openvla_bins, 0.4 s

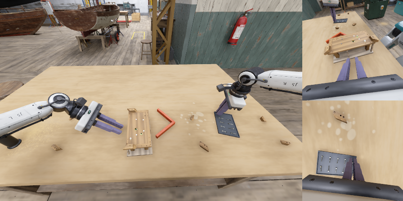R 392 66 617, 3 62 79, 20 -78 60, 6. L -152 137 516, 77 50 41, -5 68 -73, 20. Base. Camera 1255, 0 -73 -68

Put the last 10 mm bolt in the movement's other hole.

92 115 107 126 101 144 0 128 128 128 128 128 128 41 128 128 128
